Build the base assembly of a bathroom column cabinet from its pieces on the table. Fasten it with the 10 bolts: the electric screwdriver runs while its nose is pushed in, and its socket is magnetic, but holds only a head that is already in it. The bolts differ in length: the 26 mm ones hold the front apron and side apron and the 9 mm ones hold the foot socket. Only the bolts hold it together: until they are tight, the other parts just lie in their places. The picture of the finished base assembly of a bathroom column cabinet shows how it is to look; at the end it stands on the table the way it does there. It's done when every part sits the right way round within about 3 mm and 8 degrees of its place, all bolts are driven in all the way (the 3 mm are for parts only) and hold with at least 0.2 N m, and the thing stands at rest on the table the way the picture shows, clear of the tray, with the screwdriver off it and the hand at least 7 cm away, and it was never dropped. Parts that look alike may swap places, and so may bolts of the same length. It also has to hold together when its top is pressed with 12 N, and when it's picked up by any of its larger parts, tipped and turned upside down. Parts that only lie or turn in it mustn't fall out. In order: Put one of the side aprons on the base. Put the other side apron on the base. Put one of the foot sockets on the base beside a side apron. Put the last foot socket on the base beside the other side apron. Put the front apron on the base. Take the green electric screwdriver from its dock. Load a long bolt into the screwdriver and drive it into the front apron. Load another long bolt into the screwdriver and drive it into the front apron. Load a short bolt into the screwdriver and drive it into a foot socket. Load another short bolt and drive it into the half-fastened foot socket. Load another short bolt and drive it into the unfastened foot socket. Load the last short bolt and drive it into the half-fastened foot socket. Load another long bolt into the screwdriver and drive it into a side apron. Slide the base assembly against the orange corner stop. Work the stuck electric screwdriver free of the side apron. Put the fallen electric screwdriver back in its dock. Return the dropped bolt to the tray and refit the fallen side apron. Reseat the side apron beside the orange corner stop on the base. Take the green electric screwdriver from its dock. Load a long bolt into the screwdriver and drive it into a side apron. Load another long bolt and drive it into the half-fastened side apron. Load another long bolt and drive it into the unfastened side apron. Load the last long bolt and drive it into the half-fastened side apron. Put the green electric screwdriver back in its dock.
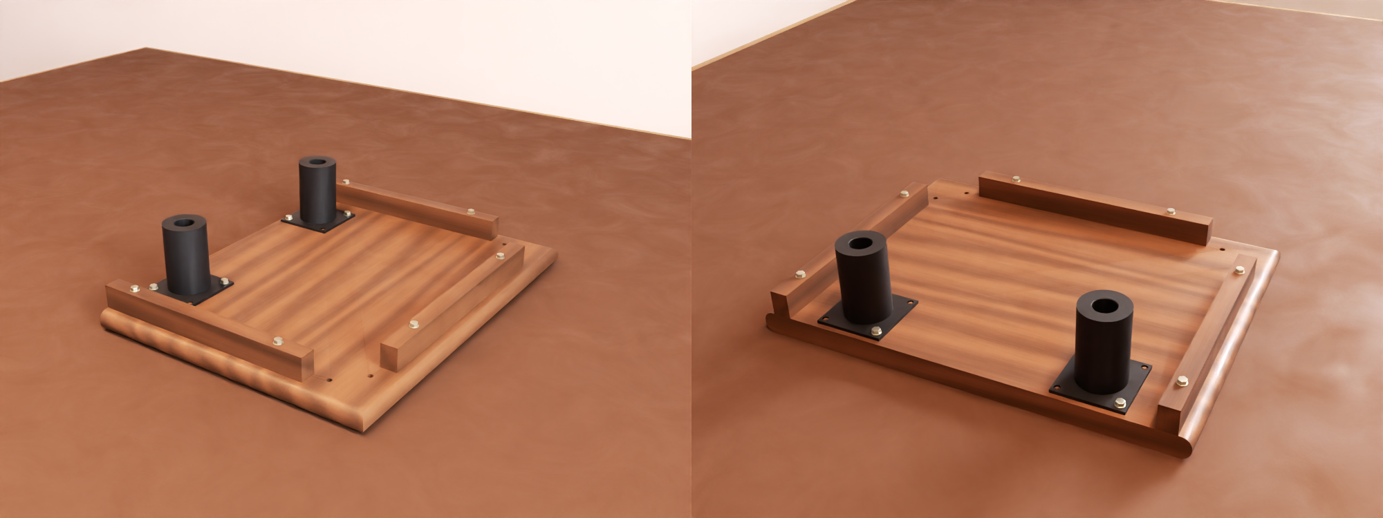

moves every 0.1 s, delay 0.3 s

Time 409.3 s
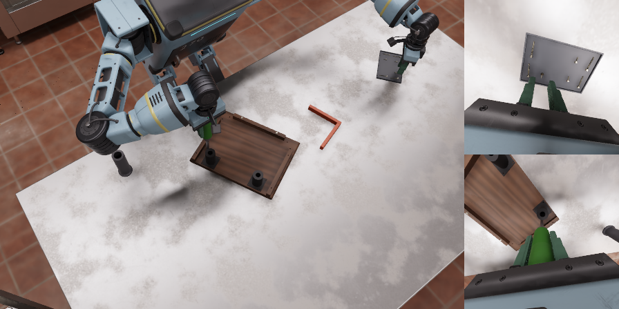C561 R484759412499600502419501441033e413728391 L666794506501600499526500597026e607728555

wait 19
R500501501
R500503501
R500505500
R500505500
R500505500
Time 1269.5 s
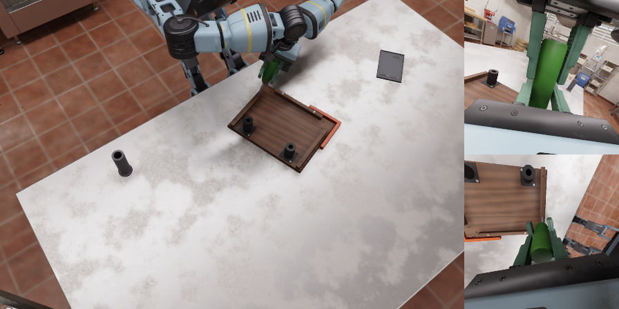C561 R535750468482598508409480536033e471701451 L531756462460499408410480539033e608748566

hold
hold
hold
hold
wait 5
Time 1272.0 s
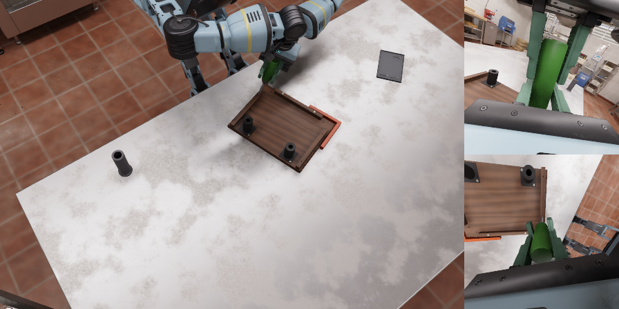C561 R535751468482598508409480536033e471701451 L531756462460499408410480539033e608748566

hold
hold
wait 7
R512519495
L529521489504496502500
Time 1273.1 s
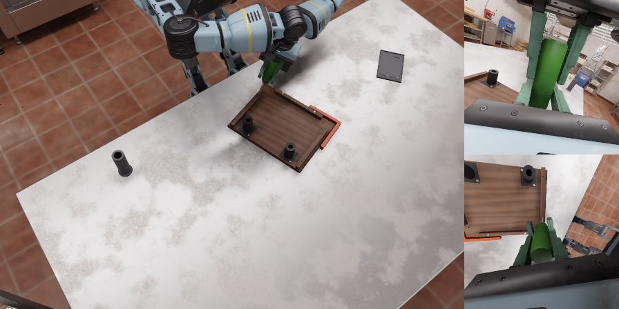C561 R535751468482598508409480536033e471701451 L531756462460499408410480539033e608748566

R513519494
R513519494502499506500 L529522489504496503500
R514519494
R514520493 L530523489
hold
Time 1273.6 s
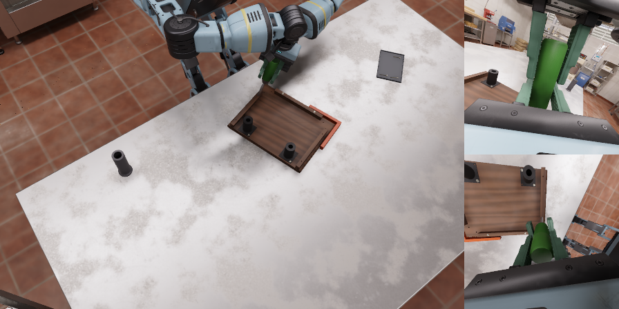C561 R535751468481598508409480536033e471701451 L531756462460499408410480539033e608748566

hold
hold
hold
hold
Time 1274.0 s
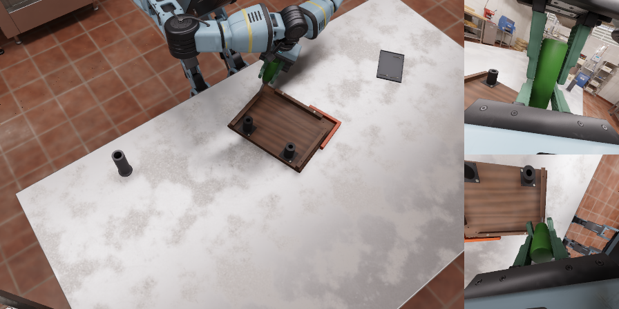C561 R535751468481598508409479536033e472701451 L531756462460499408410479539033e608748566

R514519494502500505500
hold
hold
hold
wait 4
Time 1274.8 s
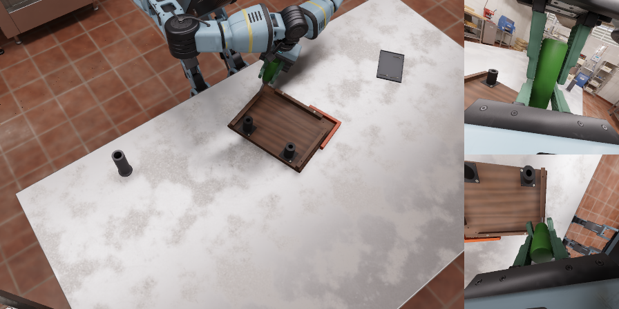C561 R535751468480598508409479536034e472701451 L531756462460499408411479539033e608749566

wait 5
R514520493
hold
hold
R515520493
R515520493502499505500
hold
L529523490504496502500
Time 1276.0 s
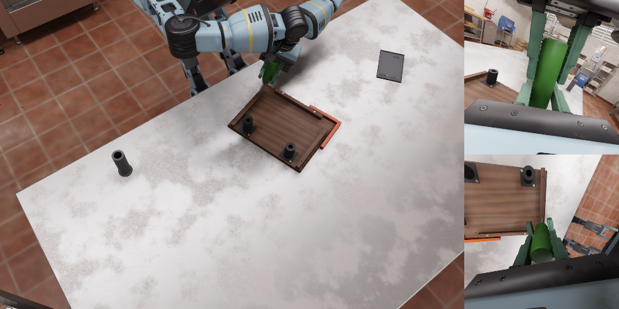C561 R535751468480598508409479536034e472701451 L531756462460499408411479539033e608749566

R514520493502500505500
hold
hold
hold
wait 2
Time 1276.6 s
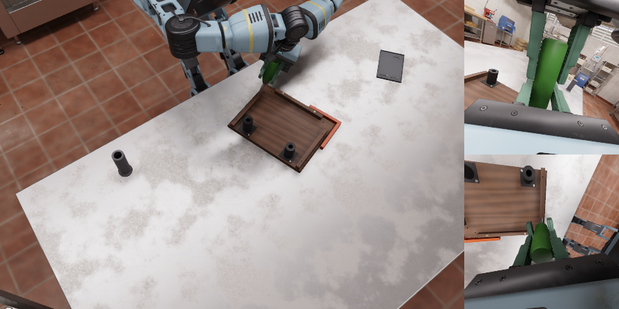C561 R535751468480598508409478536034e472701452 L531756462460499408411479539033e608749566

hold
hold
hold
hold
hold
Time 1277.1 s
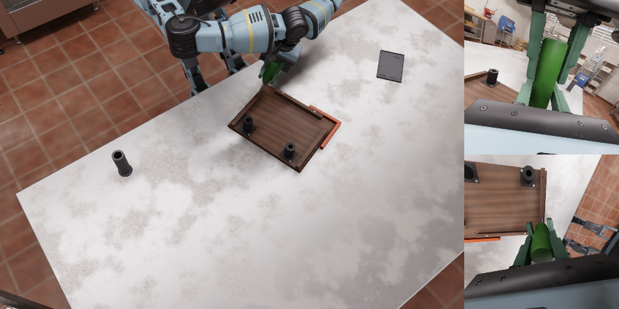C561 R535751468480598508409478536034e472701452 L531756462460499408411479539033e608749566

R515520493
hold
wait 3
L530523489
hold
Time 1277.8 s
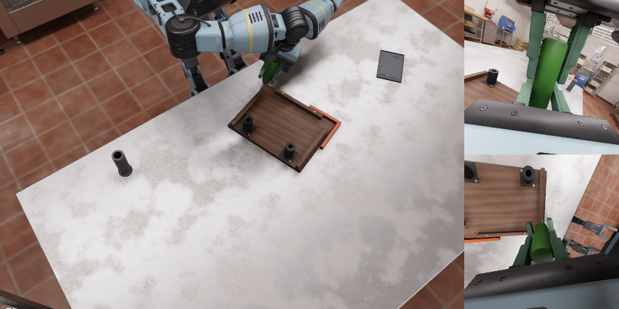C561 R535751468479598509409478536034e472701452 L531756462460499408411478539033e608749566

hold
L530522489
hold
L530522488
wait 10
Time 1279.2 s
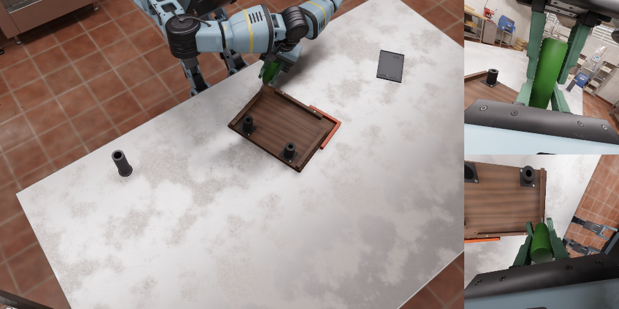C561 R535751468480598508409478536034e472701452 L531756462460499408411479539033e608749566

hold
hold
hold
hold
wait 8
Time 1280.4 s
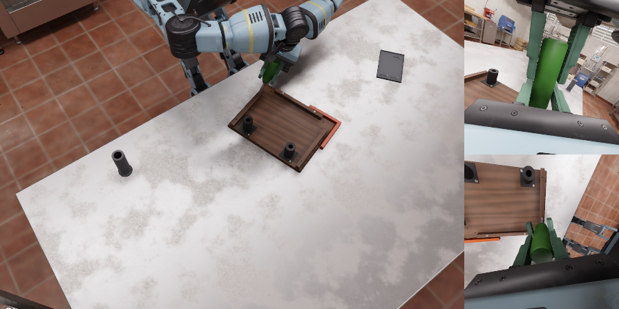C561 R535751468480598508409478536034e472701452 L531756462460499408411478539033e608749566

hold
hold
hold
hold
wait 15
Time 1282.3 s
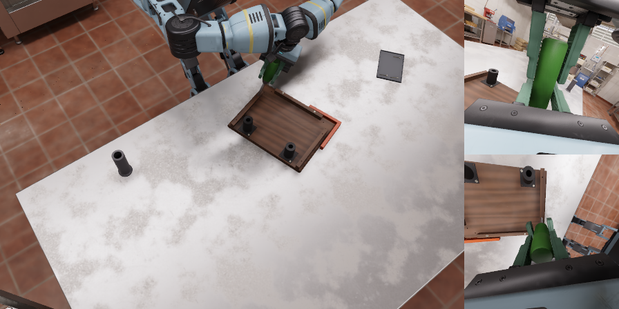C561 R535751468480598508409478536034e472701452 L531756462460499408411478539033e608748566

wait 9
R515519494
R513519495 L529521490
R512518495502499504500 L528520490503496501500
R512517495502499503500 L527519491
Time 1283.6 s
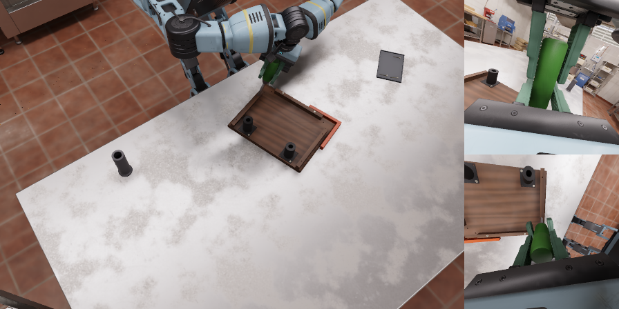C561 R535751468480598508409478536034e472701452 L531756462460499408411478539033e608749566

R511517495501500502500 L526518491503496501500
R511516495501500502500 L525518492503496500500
R511515495 L524517492
R511515496501500502500e505502502 L523516492503496500500
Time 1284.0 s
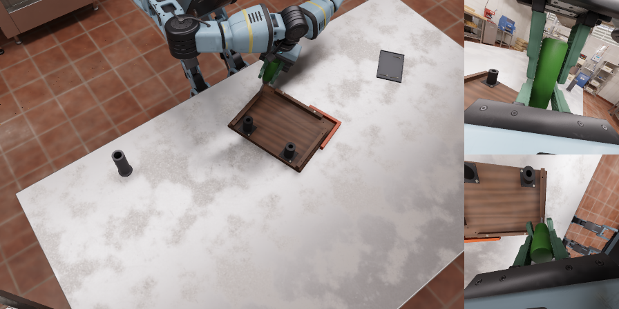C561 R535751468481598508409479536034e471701451 L531756462460499408410479539033e608748566

R510514496501500502500 L522515493
L522515492503497500500
hold
hold
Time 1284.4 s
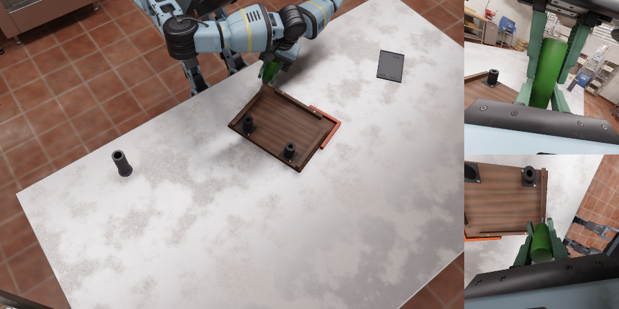C561 R534750468483598507409481536033e470700451 L530756462461499408410480538033e607747566

hold
hold
hold
hold
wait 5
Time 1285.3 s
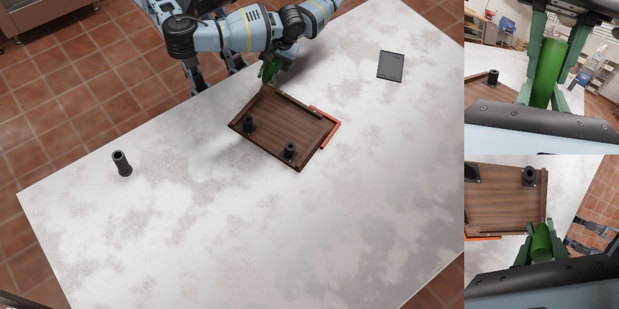C561 R534750468483598507409482536033e470700451 L530756462461500408410481539033e607747566

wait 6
R509513496501500502500 L521515492
L520514492502497500500
R508512496501500501500 L519513492
R507512497 L518512492502497500500
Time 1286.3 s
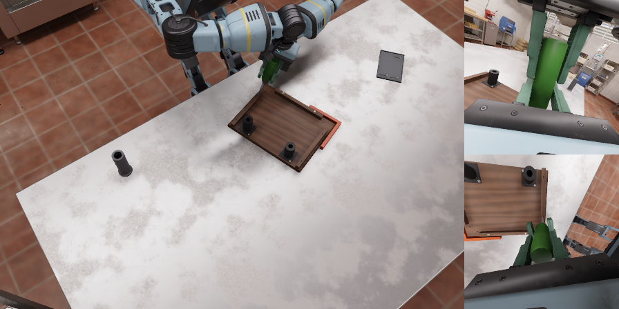C561 R534750468483598507409482536033e469700450 L530756462461500408410481539033e608747566

R507511497500500501500 L517512493502497500500
R507510497500500500500 L517511493502497500500
R506510497 L516511493502497499500
R506509497500500500500 L516510494
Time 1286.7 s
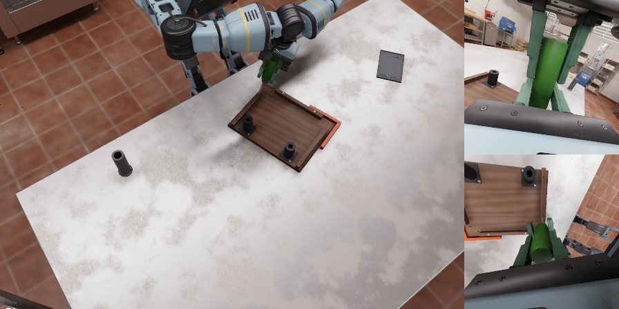C561 R534750468484599506408483536033e468700450 L530756463461500408409482539033e608747566

R506509497 L516510493
hold
hold
hold
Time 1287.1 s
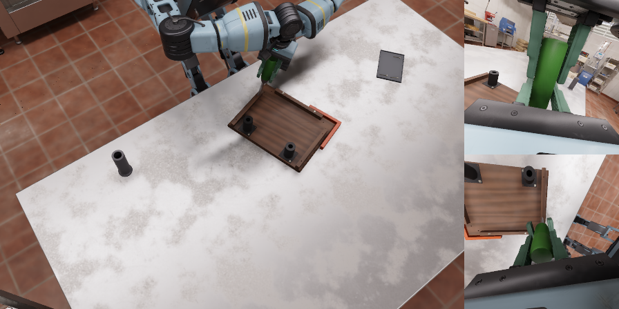C561 R533750469486599506408485536033e467699449 L529756463461500408409484538033e608746565

hold
hold
R507509497501500501500
hold
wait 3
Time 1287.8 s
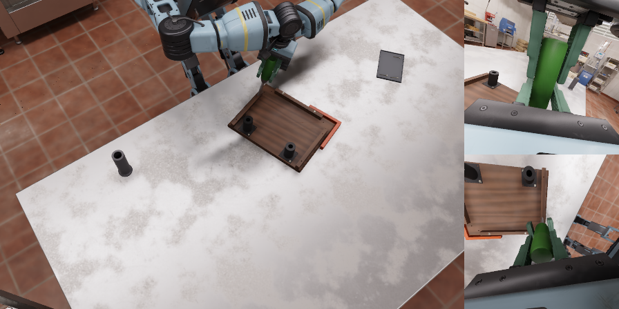C561 R533750469486599505408485536033e467699450 L529756463461500408409484538033e608746565

hold
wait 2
L516510493502497501500
hold
hold
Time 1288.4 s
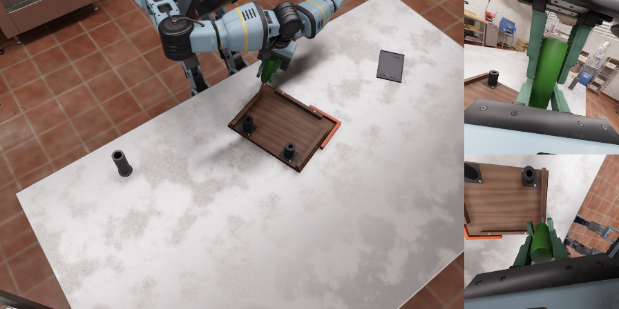C561 R533750469486599505408485536033e467699450 L529756463461500408409484538033e608746565

R506509497501500500500 L515509493
R505508497 L514508494502497500500
R505507497501500499500 L513508494
R504506497500501499500 L513507495502498500500
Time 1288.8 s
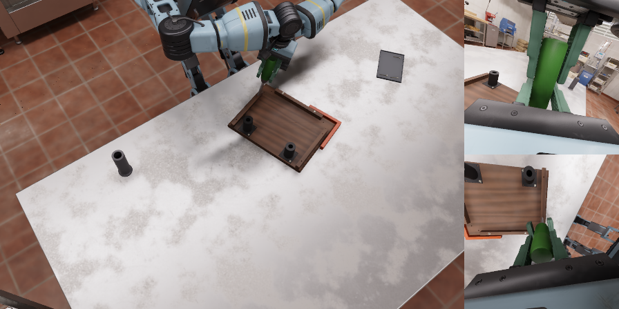C561 R533750469486599505408485536033e467699449 L529756463461500408409484538033e607746565

R504506498500501498500 L512506495501498500500
R504505498 L511506495501498499500
R504505498500500498500 L510505495
R504505498500500498500 L510505496
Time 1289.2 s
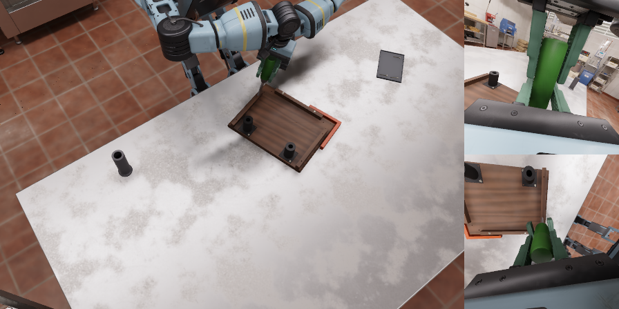C561 R532750469487599504408487536033e465699449 L529756463461500408409486538033e608745564

L510504495
R505505498 L510505495
hold
hold
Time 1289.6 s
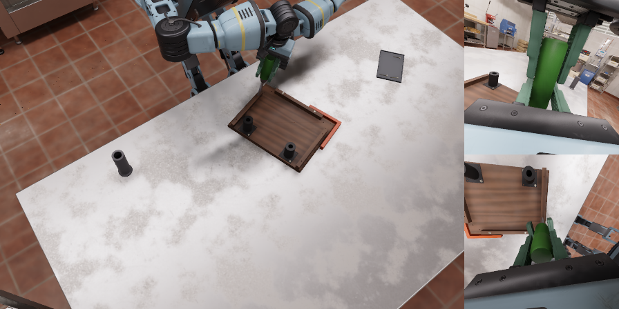C561 R532750469488599504407488536033e464699449 L528756463462500408408487538033e607745564

hold
hold
hold
hold
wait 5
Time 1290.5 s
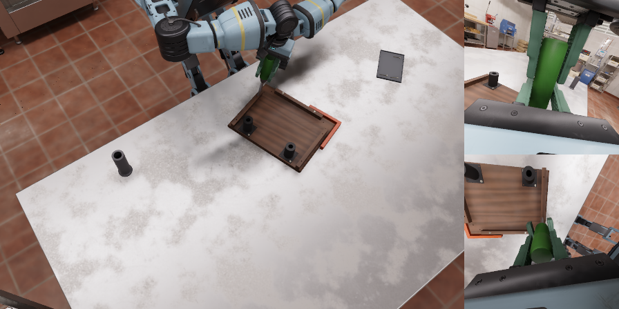C561 R532750469489599504407488536033e464699449 L528756463462500408408487538033e607745564

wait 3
R505505498 L510504495502498500500
R504504499500501498500 L509504496
R503503499500501497500 L508503496501498499500
R503503499500501497500 L507502497
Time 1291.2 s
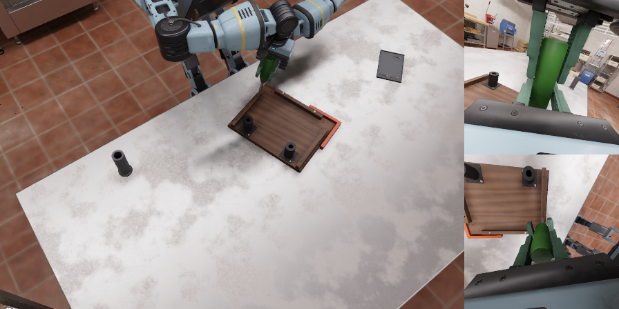C561 R532750469489599504407488536033e464699449 L528756463462500408408487538033e607745564

R502502499500501497500 L506501497
R502502500500501497500 L505501497501498500500
R502503500500501496500 L505501497501498500500
R502502499500501496500 L504501497501498499500
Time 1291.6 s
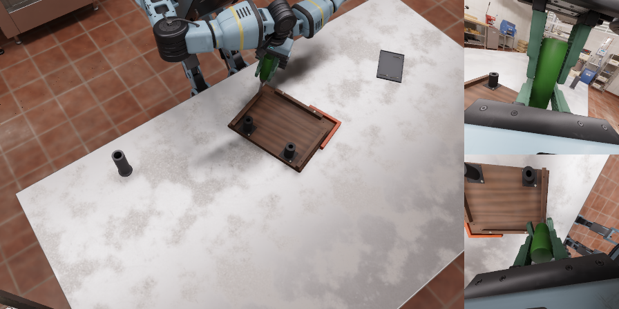C561 R531750470490599503407490536033e463699448 L528755464462500408408489538033e607744563

R503502499500501496500 L504500497
hold
R504503499 L505501497
hold
